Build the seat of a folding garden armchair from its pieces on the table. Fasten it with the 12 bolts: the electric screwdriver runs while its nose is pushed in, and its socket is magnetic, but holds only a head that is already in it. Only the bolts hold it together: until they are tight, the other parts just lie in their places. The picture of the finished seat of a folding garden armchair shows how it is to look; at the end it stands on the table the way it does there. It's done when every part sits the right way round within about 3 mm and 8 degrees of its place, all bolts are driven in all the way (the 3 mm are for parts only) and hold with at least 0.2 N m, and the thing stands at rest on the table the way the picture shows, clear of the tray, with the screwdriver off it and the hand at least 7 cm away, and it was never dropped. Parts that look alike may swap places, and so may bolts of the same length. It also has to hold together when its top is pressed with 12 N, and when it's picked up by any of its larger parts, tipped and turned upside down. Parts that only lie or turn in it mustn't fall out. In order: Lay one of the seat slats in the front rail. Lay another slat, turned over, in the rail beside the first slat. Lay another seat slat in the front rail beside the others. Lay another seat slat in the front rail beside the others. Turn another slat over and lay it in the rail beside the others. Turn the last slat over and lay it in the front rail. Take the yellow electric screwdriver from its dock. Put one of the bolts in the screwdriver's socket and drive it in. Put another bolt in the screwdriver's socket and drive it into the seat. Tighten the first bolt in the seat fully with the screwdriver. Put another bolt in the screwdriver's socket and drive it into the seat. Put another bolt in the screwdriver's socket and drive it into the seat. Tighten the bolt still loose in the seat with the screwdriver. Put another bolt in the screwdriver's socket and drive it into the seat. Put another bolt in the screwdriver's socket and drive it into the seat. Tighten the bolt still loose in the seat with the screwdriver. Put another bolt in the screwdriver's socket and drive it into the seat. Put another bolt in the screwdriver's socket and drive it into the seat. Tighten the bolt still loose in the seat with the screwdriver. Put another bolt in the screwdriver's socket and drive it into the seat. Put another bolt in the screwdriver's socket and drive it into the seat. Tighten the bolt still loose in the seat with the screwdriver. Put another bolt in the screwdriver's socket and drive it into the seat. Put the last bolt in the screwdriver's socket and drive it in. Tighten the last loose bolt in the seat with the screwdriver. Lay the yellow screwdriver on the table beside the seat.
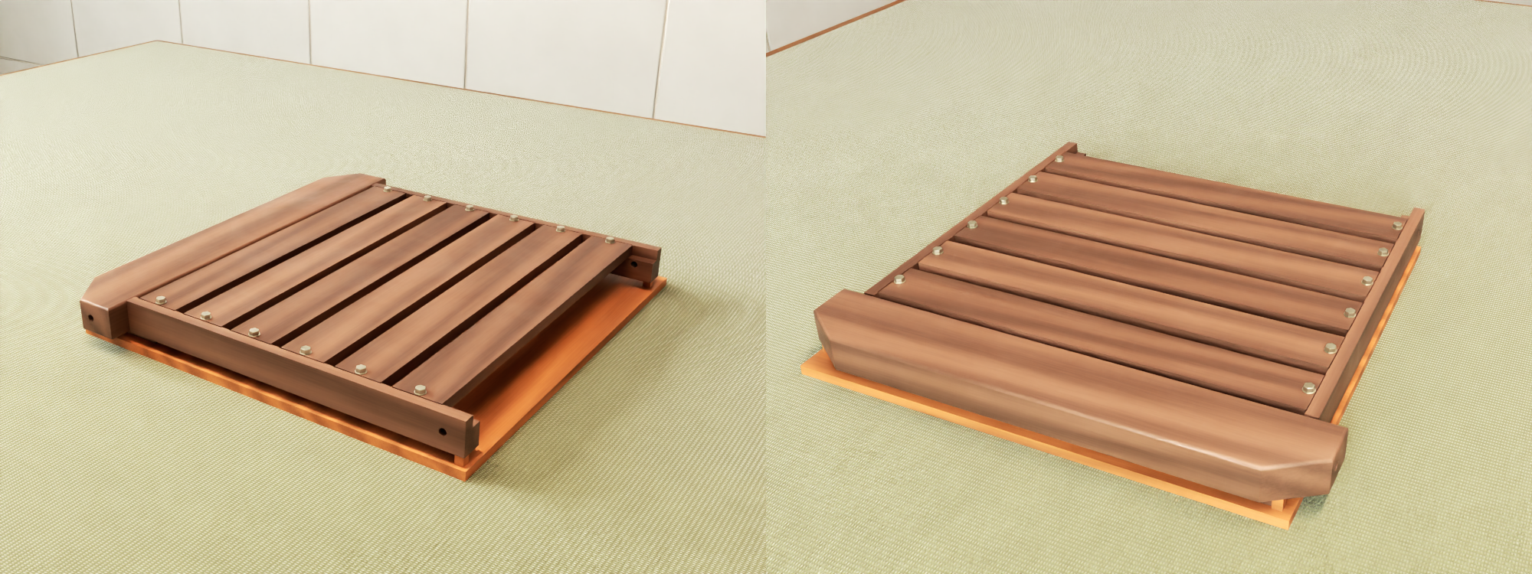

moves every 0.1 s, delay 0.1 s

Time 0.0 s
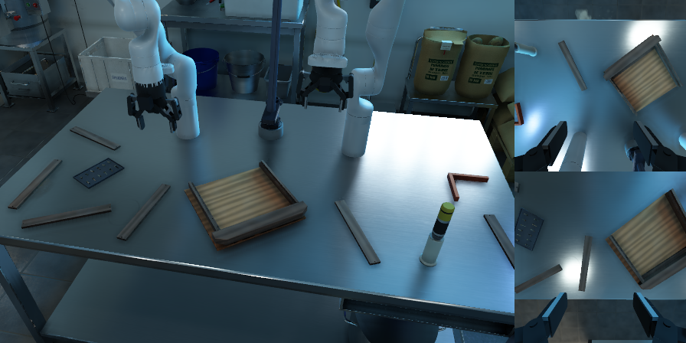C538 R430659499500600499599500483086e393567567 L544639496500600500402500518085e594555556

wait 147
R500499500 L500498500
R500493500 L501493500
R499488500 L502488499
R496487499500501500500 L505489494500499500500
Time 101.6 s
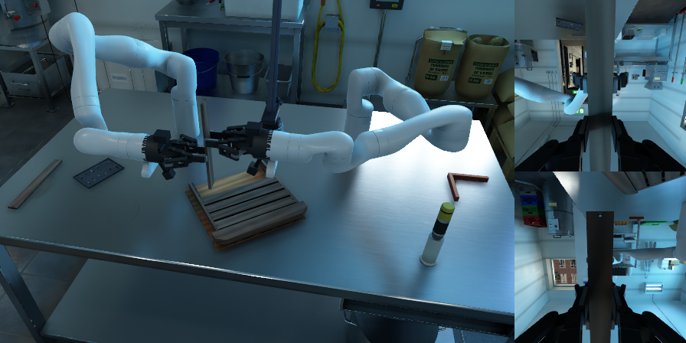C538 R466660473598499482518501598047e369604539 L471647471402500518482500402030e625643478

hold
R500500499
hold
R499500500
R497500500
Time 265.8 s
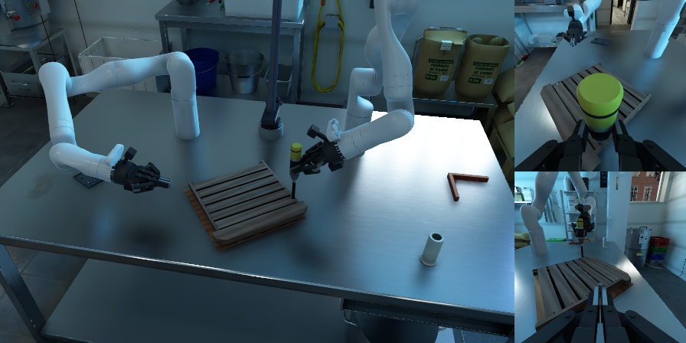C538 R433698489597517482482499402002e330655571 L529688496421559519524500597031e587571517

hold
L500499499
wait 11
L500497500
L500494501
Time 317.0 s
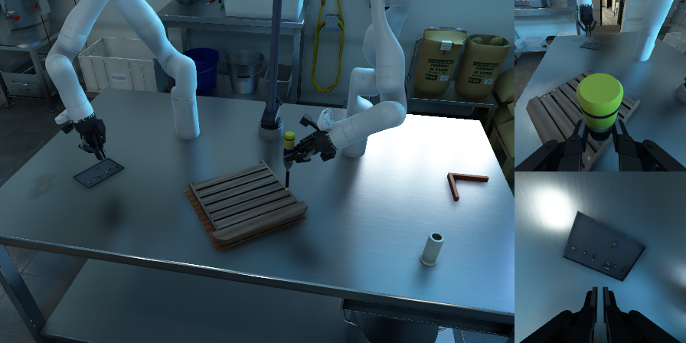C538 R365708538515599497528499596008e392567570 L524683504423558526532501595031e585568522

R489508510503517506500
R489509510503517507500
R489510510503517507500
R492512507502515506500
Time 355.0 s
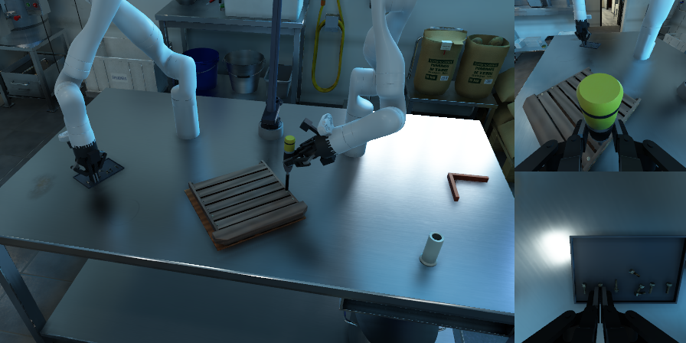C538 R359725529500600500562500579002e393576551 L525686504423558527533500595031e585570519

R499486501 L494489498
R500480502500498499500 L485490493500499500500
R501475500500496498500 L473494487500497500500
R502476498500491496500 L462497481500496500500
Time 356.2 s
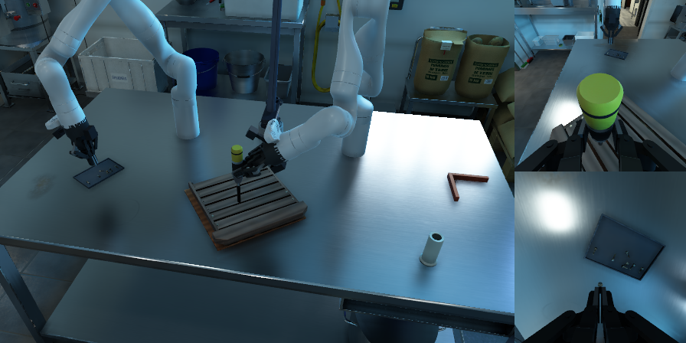C538 R365705525519598497518500598002e390570565 L482683483420559515518499598031e564576517

R513497492494483493500 L462502482499496500500
R512496492494483494500 L474505485499496500500
R512496493494484494500 L484508490
R512496492493484494500 L493509495
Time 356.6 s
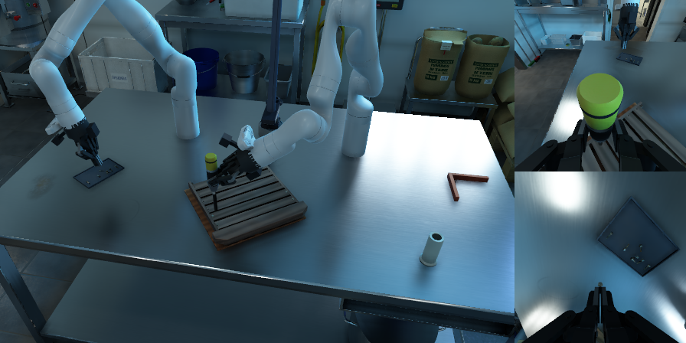C538 R370704521529596495493507599002e385571567 L468685477420559510512500599031e558580514

R511498492492484493500 L498506498
R512499493492483493500
R512499493492484494500
R512499493492484494500
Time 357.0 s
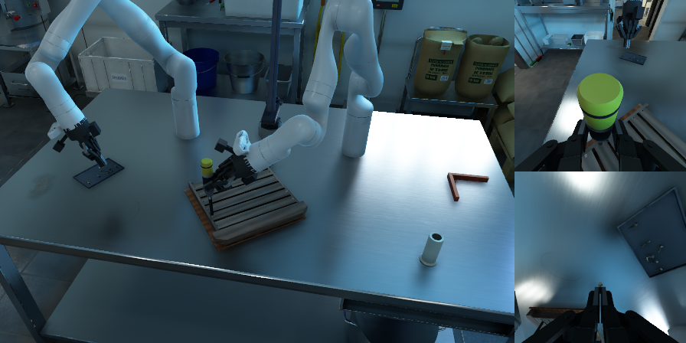C538 R375703518539592493470519593002e379574569 L467687476420559510512500599031e557581513

R511500494491484494500 L500500500
R510499494491485494500
R510498493490485494500
R511499493490485494500
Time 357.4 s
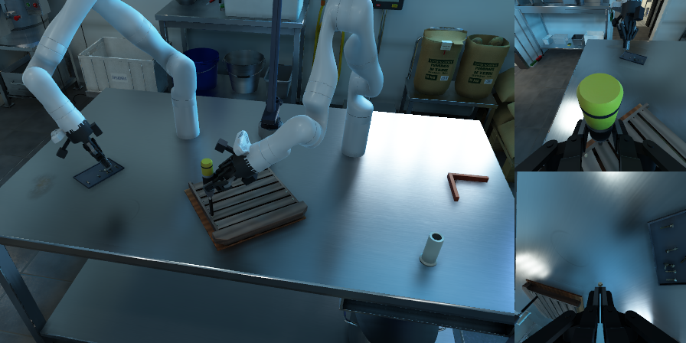C538 R380702515548587492452534581002e372578570 L467687476420559510512500599031e557581513

R511499493489486495500
R511499492489486495500
R509498492489486495500
R510498493489486494500
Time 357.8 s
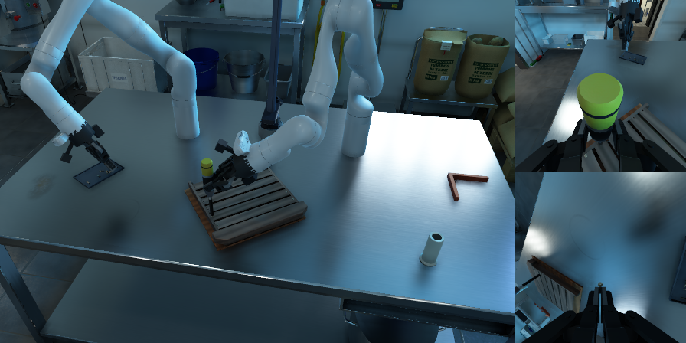C538 R384702512556582490439549562002e366582571 L467687476420559510512500599031e557581513

R510498494488486494500
R510499493487486495500
R510499493487487495500
R511499493487487495500
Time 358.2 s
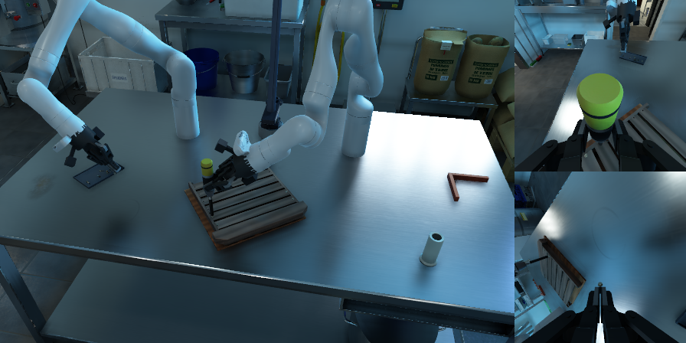C538 R389701509564576489433563539002e360587572 L467687476420559510512500599031e557581513

R510499494487488495500
R510499494486488495500e481518506
R510500493486488495500
R510500493486488495500
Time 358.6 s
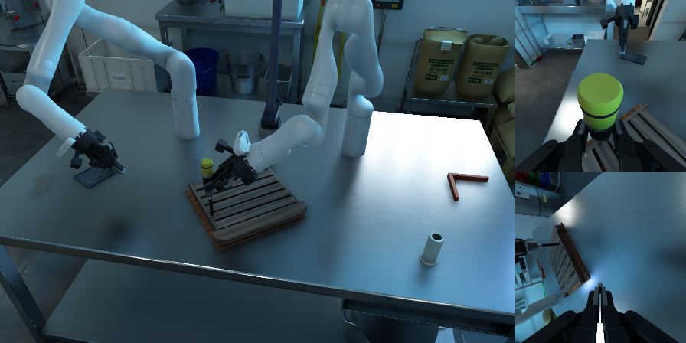C538 R393700507572568487433573512002e352594574 L467687476420559510512500599031e557581513

R511499493486489495500
R510498494485490495500
R511497494485490495500
R511497494485490496500
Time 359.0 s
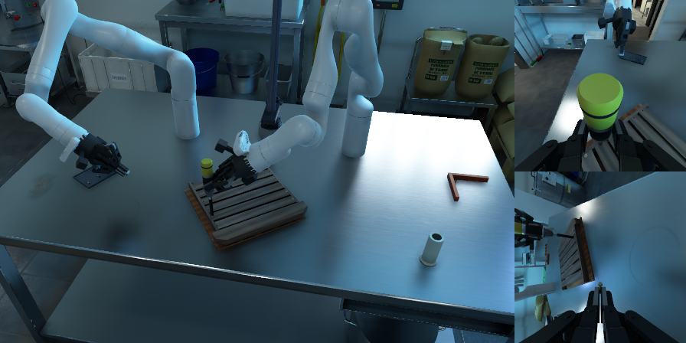C538 R398700504578560486438577486002e346601575 L467687476420559510512500599031e557581513

R511498494484490496500
R510499494484490495500
R510499494484491495500
R511500493484492495500
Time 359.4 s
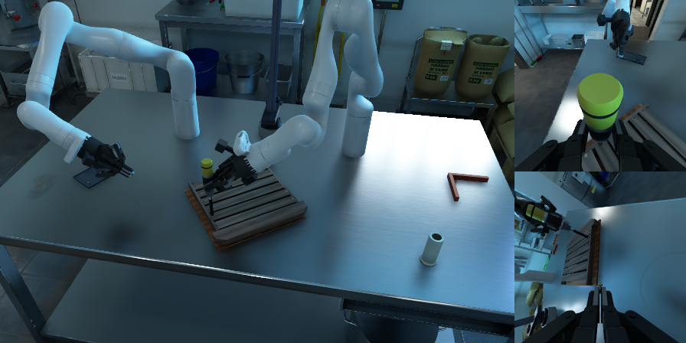C538 R402699501584552485447574459002e340610576 L467687476420559510512500599031e557581513

R511500492483492496500
R512499492483492496500
R511497492483493496500
R512498493483493496500
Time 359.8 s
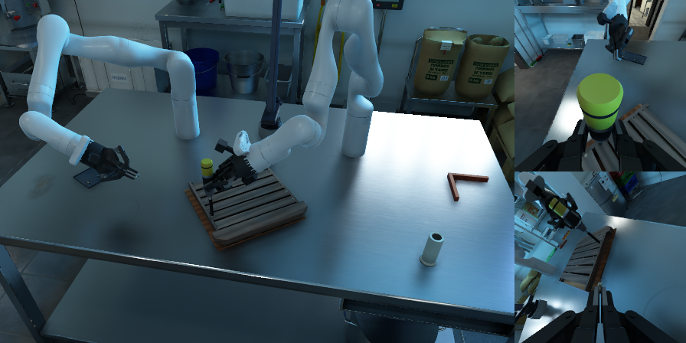C538 R407698498589543484457564436002e335621576 L467687476420559510512500599031e557581513

R513499493483493496500
R513499493483494496500
R513499494482495496500
R512499494482495496500
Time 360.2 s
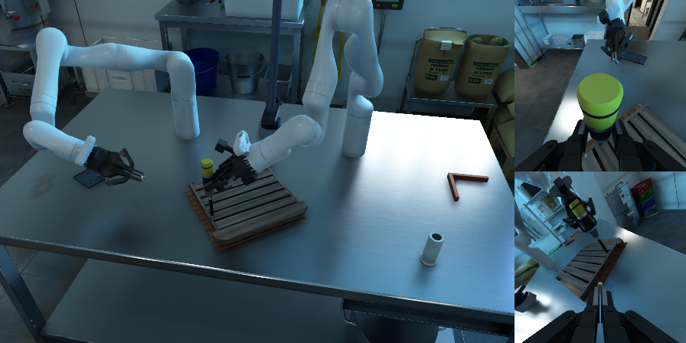C538 R413698495593533483468548418002e332632576 L467687476420559510512500599031e557581513

R513500494482495496500
R513500494482496496500
R515501494482496496500
R515501495482496496500
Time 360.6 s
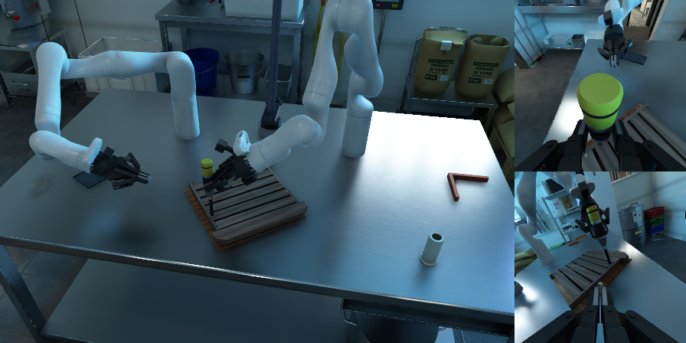C538 R418698493596523482476525406002e329645576 L467687476420559510512500599031e557581513

R517501495482497496500
R517501495485498496500
R518501495488499498500
R518500496493499499500
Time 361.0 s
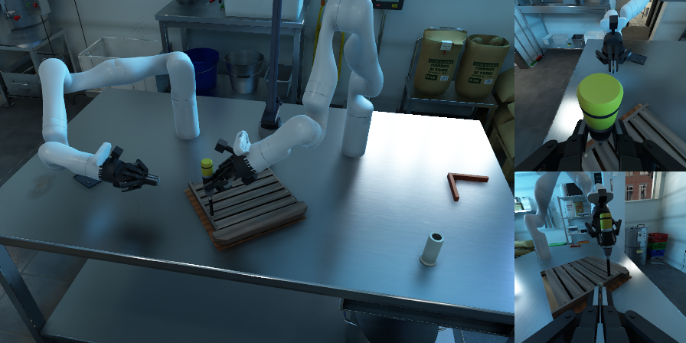C538 R425698490597513482481503402002e329657575 L467687476420559510512500599031e557581513

R518500497
R514500498
R509501498
R504501499
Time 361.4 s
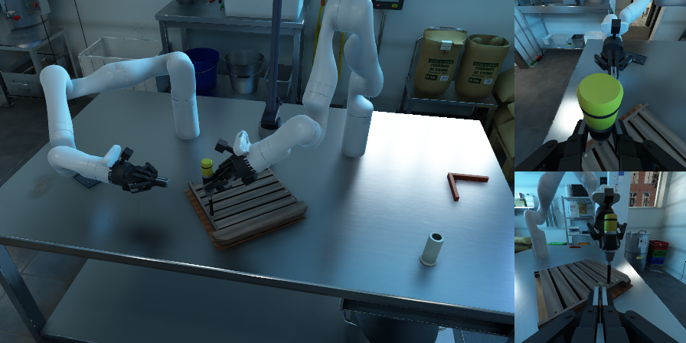C538 R432698489598512482482499402002e330658572 L466687476420559510512500599031e557581513

hold
hold
R500500500499500500500
hold
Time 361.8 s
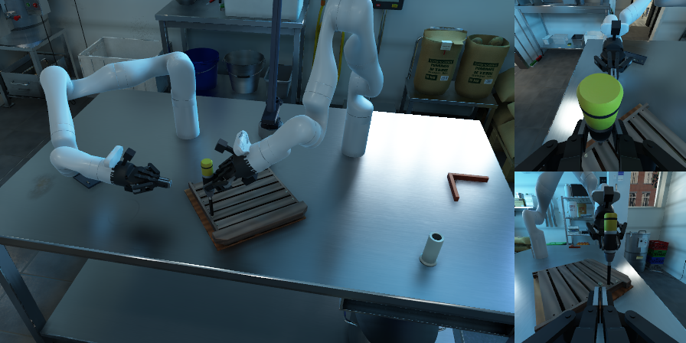C538 R433698489598512482482499402002e330658572 L467687476420559510512500599031e557581513

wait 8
L501500500
hold
L501501500
L501501500
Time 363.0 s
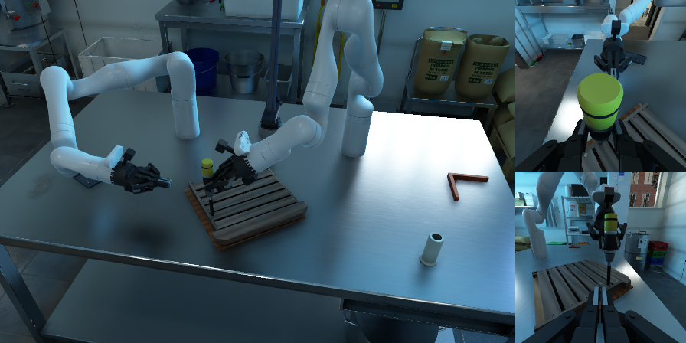C538 R433698489598512482482499402002e330659572 L467687476420559510512500599031e557581513

L501501500
L501501500
L501501500
L502503500
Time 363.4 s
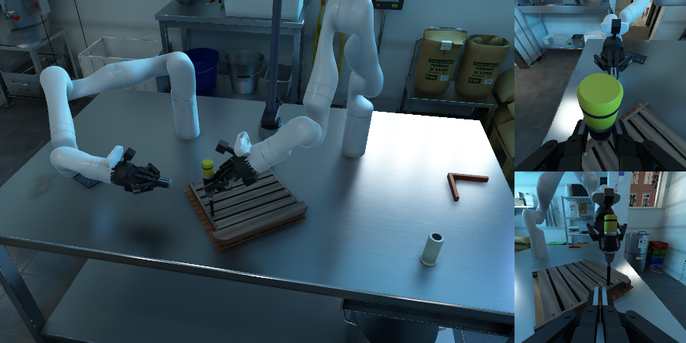C538 R433698489598512482482499402002e330659572 L467688476420559510512500599031e557582513

L502504500
L502506501
L502508501
L502509501
